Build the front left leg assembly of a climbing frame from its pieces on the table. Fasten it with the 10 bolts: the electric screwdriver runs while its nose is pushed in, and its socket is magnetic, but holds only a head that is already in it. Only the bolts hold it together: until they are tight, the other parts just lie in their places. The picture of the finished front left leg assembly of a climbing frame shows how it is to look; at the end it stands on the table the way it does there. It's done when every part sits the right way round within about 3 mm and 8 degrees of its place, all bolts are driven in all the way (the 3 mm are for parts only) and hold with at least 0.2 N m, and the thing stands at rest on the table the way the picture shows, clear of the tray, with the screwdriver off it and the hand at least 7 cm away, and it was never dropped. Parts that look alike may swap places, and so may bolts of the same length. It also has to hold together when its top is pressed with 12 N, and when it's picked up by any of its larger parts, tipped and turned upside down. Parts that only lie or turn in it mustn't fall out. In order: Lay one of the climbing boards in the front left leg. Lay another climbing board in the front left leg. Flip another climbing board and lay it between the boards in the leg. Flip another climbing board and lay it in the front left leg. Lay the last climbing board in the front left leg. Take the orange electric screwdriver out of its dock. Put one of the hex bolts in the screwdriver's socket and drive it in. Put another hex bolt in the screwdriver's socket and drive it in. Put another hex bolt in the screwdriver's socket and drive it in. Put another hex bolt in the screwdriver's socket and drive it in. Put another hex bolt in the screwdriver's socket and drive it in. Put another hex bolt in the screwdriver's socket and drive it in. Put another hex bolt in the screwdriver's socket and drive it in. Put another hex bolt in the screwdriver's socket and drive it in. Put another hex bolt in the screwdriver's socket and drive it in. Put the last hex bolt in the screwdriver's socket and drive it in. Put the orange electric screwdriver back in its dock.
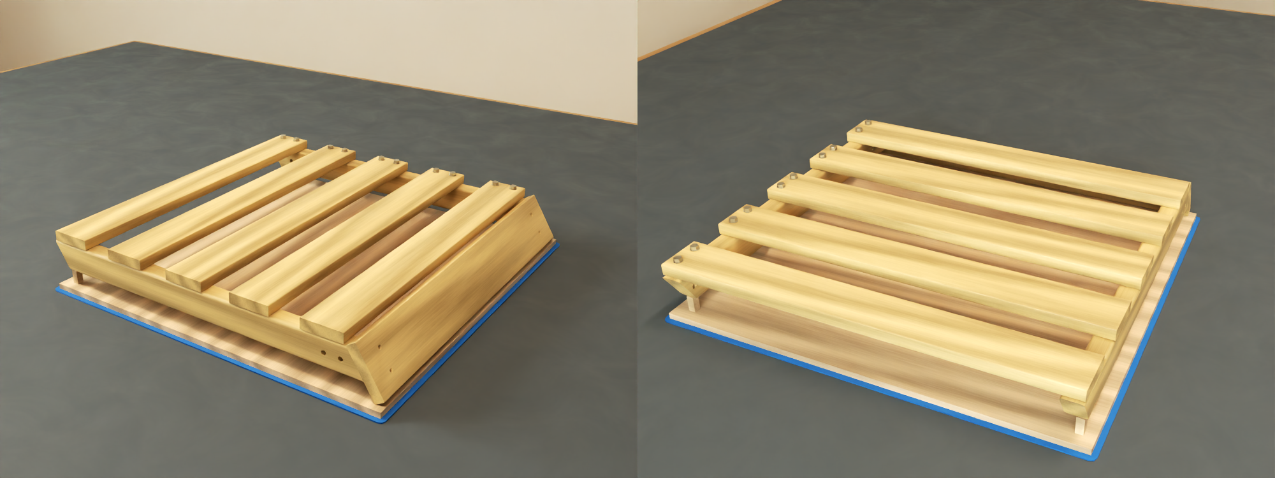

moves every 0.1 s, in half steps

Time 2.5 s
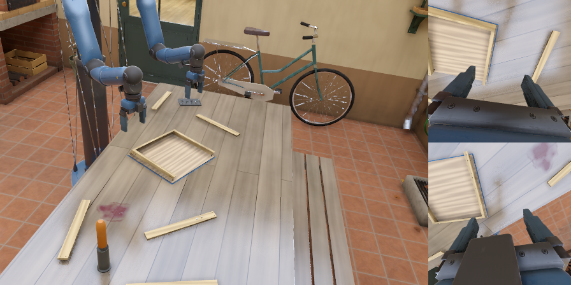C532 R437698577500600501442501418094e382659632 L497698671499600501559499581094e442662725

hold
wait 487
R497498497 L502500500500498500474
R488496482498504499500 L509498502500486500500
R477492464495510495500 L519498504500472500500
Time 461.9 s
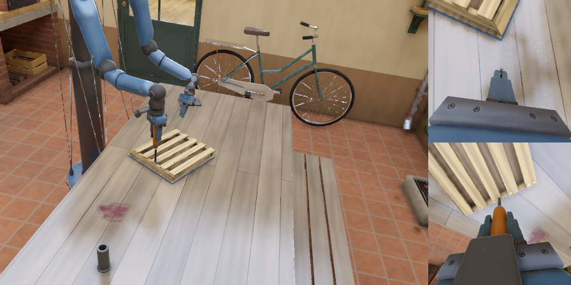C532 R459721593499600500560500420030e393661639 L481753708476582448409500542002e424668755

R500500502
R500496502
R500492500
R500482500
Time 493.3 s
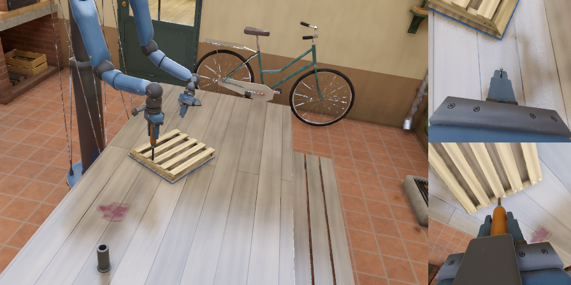C532 R455721596499600500560500420030e390663642 L481753708476582448410500543002e425668755

hold
hold
hold
hold
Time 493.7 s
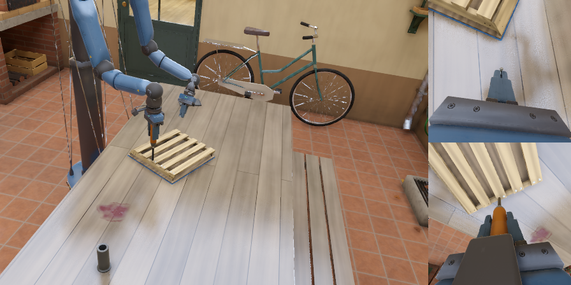C532 R455721596499600500560500420030e390663642 L481753708476582448410500543002e425668755

hold
hold
hold
hold
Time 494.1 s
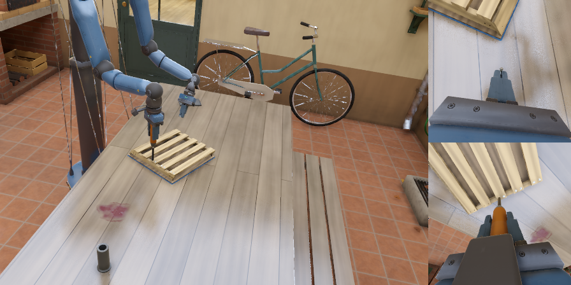C532 R455721596499600500560500420030e390663642 L481753708476582448410500543002e425668755

hold
hold
hold
hold
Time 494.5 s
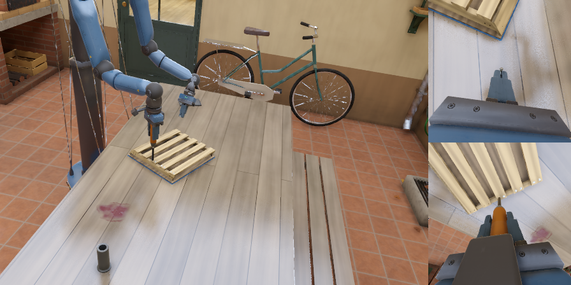C532 R455721596499600500560500420030e390663642 L481753708476582448410500543002e425668755

hold
hold
hold
R500504500
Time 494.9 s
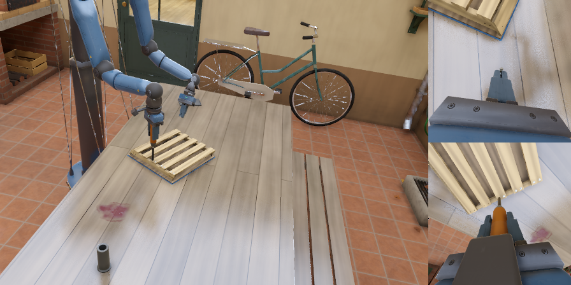C532 R455721596499600500560500420030e390663642 L481753708476582448410500543002e425668755

R500498500
R498492500
R498488500
R500476500
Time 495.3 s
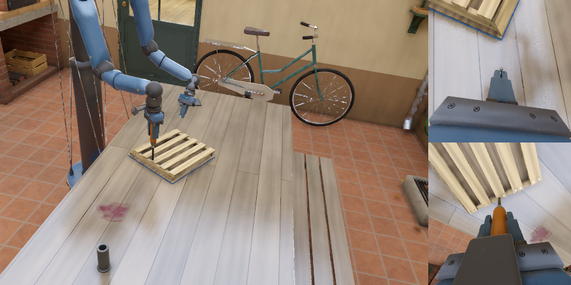C532 R455720596499600500560501420030e389664642 L481753708476582448410500543002e424668755

R500464502
R499460502
R498464500
R500474500
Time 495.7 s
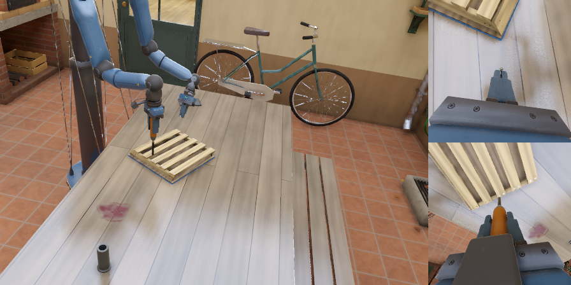C532 R455713596499600500560500420030e390663641 L481753708476582448410500543002e424668755

R500484500
R500492500
hold
hold
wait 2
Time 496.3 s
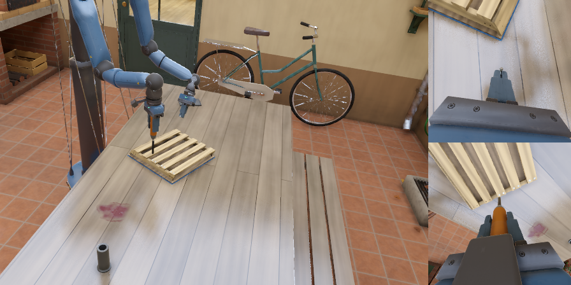C532 R455711596499600500560500420030e390663641 L481753708476582448410500543002e425668755

hold
hold
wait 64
R507498513501504498500
R520502530505512495500
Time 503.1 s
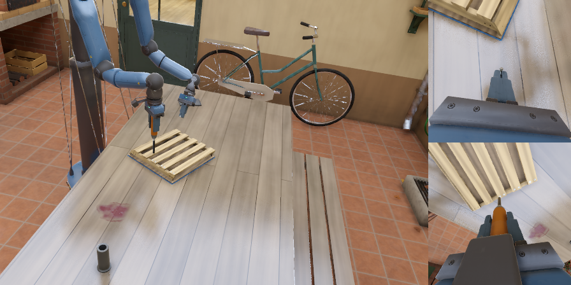C532 R456711598501600501558500419030e390663642 L481753708476582448410500543002e425668755

R531506554510520491500
R543506576514528489500
R546506588518534490500
R542506591520534491500
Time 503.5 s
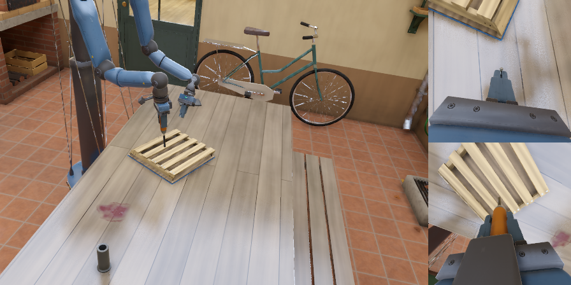C532 R466713615509599511539507408030e390664645 L481753708476582448410500543002e425668755

R538504592521534493500
R534500593523534494500
R530498593526534496500
R527498594527534500500
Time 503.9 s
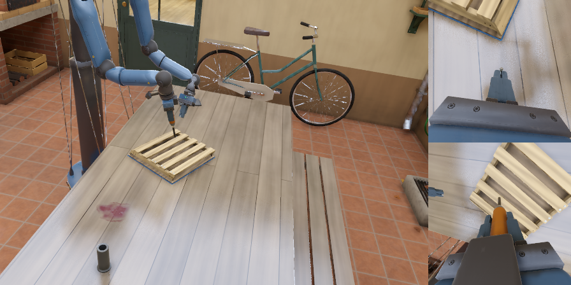C532 R473713635517595525515522404030e389665650 L481753708476582448410500543002e425668755

R522496593527532502500
R518494592528532504500
R513492591526532506500
R509492588527530508500
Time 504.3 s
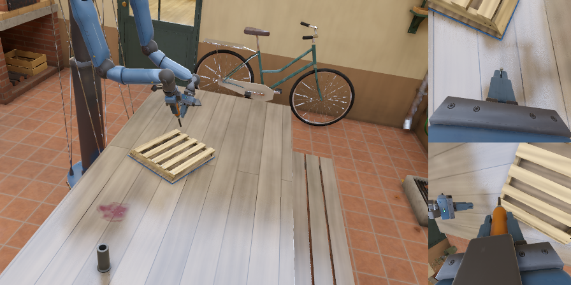C532 R477712655521590538490541409030e387666654 L481753708476582448410500543002e425668755

R499498581529530510500
R487506573529530510500
R476512563527530510500
R470516556526530512500
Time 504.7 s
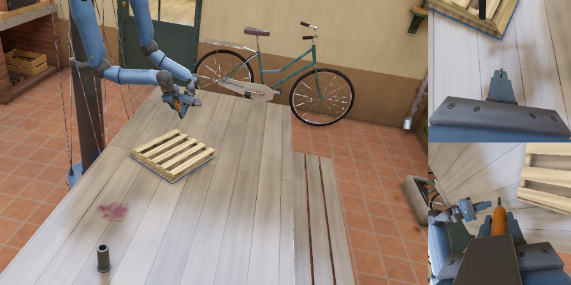C532 R474715670524583551467556424030e382668657 L481753708476582448410500543002e425668755

R469516551524528513500
R469514544521524511500
R477514534516518508500
R488516528512512505500
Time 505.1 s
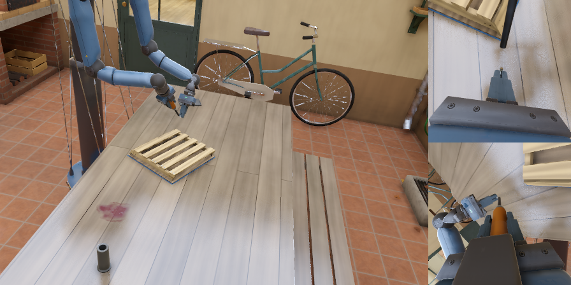C532 R469718678526577558452562438030e374669659 L481753708476582448410500543002e425668755

R496510517507506503500
R499504506502502501500
hold
hold
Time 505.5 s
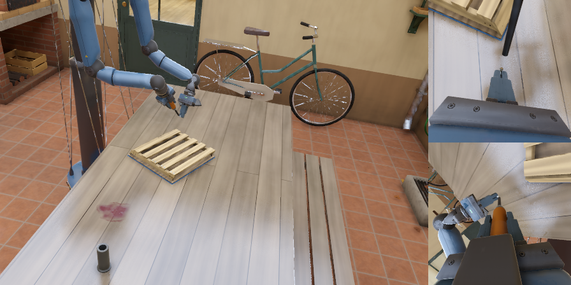C532 R468720681527576559449563442030e373670660 L481753708476582448410500543002e425668755

hold
hold
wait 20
R502500508
R507506519
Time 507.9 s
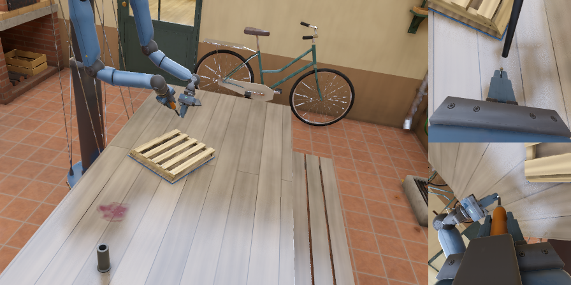C532 R469720682527576559449563442030e373669660 L481753708476582448410500543002e425668755

R509510520
R506512515
R504508509
R501504506 L500498500
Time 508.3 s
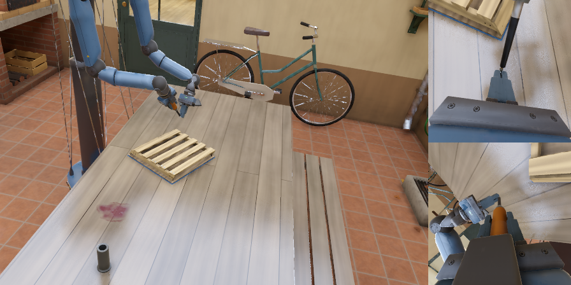C532 R470723685527576559449563442030e374669660 L481753708476582448410500543002e425668755

R501502504
hold
R500498502 L498498500
hold
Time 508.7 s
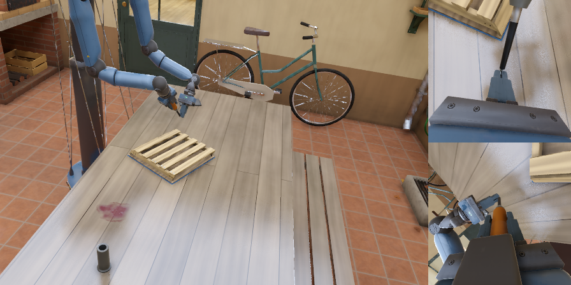C532 R470723686527576559449563442030e375669660 L481753708476582448410500543002e424668755

R500500498
hold
R501498498
R502498501
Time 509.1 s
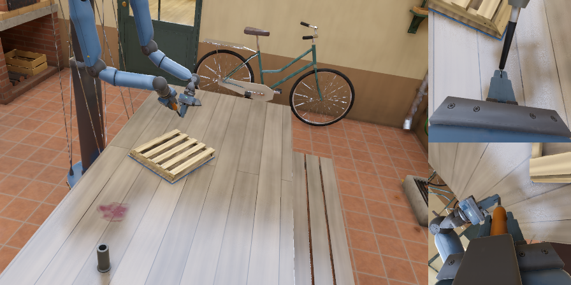C532 R471723685527576559449563442030e375669660 L481753708476582448410500543002e424668755

R500496502
R497498505
R497500503
R496500499
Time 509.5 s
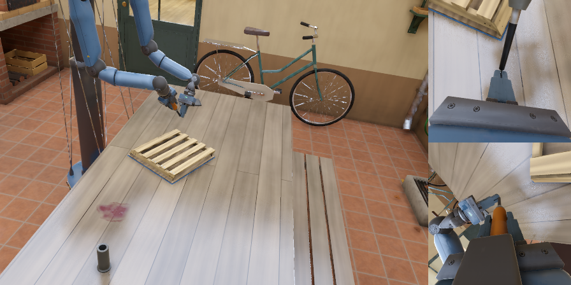C532 R471723686527576559449563442030e375669660 L481753708476582448410500543002e424668755

R498500499503506505500
R500498500504512509500
R502498500498498500500
R500498500492478485500
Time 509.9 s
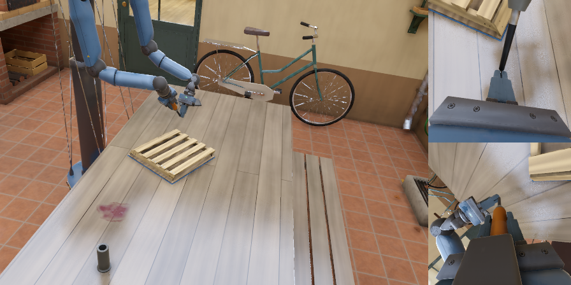C532 R471723686527576559449563441030e375669660 L481753708476582448410500543002e424668755

R500498500495486489500
R498498500501504504500
R498498500504508507500
hold
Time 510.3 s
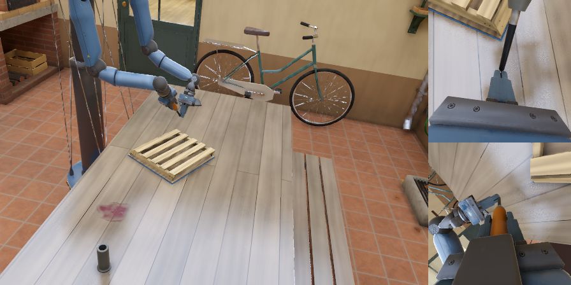C532 R471723686527576559450563441030e375669660 L481753708476582448410500543002e424668755

hold
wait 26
L500500500500498500514
L500500500500498500507
L500500500
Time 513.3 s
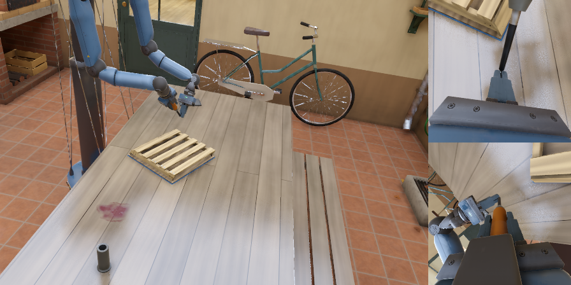C532 R471723686527576559449563441030e375669660 L481753708476582448409500542002e424668755

hold
hold
hold
hold
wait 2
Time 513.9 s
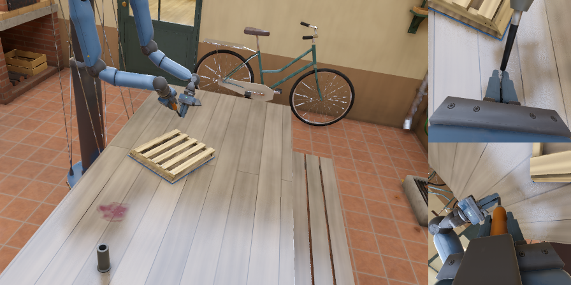C532 R470723686526576559449563441030e375669660 L481753708476582448409500542007e424668755

L504496518504494501500
R500496498 L509492539511486504500
R497484488500500498500 L511498563521474509500
R496468476497498497500 L511508582528460512500
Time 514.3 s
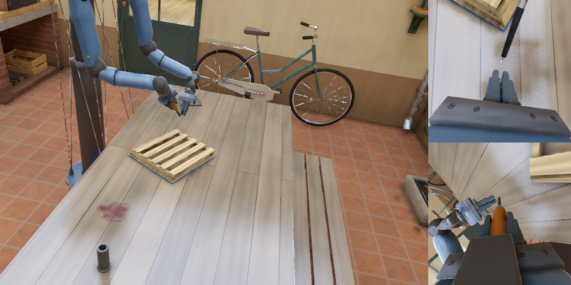C532 R471723685526576559449563441030e375669660 L482752714478584451406496535007e422669757

R505458462490488494500 L508514593532452513500
R519454452483478490500 L504514596534450513500
R531452447480472486500 L502512594533450511500
R536452444476468485500 L500510595533450511500
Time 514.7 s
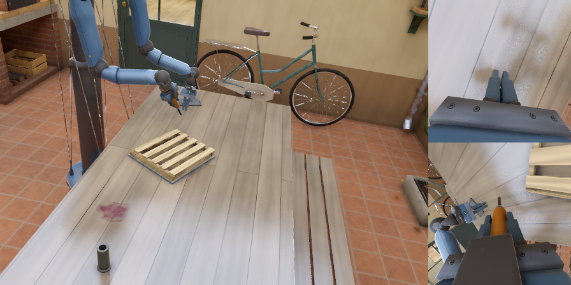C532 R474713675524580554464560428030e380668658 L483755737485593467402482492007e418670759

R531452441474468486500 L494508594531448509500
R524454435474468488500 L489504593530448507500
R507470426474470488500 L483500592532448507500
R491490418472470488500 L481498593532446505500
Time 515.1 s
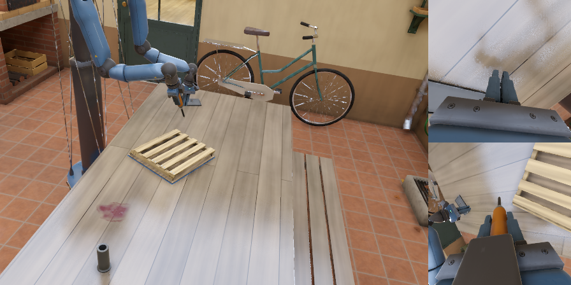C532 R479704661521588543489546412030e389666655 L481756757489598484415482451007e413670760

R477506411471470490500 L476496590530446503500
R470512407471470492500 L473496587530448503500
R463514406472468494500 L474498574528454504500
R457512407471466499500 L479500558523464501500
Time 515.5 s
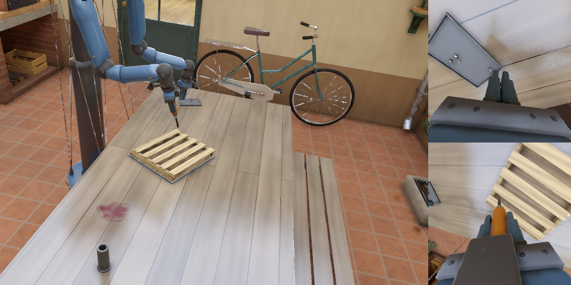C532 R473706641518594528513526404030e388666652 L475755775489599500440494420007e408670760

R452510409471466501500 L486512538515476501500
R448508410474466504500 L491524521508488500500
R442508411477464507500 L496520509
R438506412478464509500
